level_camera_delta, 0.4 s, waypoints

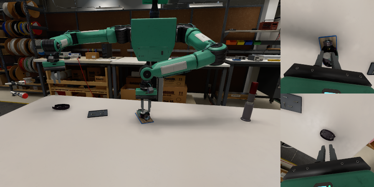R -511 228 888, 0 100 0, -82 0 -58, 14. L 32 356 754, 0 100 0, -100 0 -2, 25. Base. Camera 1170, 0 33 95, 100 0 0

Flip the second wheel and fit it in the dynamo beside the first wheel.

R500500500 L499502499500500500475 B500500500
